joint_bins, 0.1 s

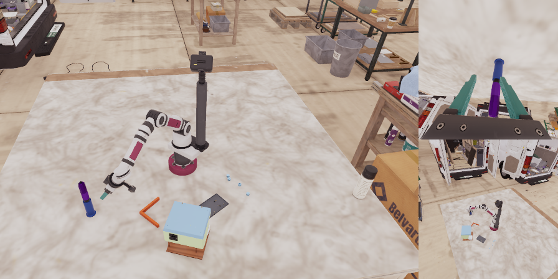R joints -9 43 77 -61 79 76, 492 -63 170, 5 -57 -82, 95 28 -13, 54. Camera 1042 869 1292, -65 -43 -63, -57 82 3

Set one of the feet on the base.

125 121 140 140 124 120 173
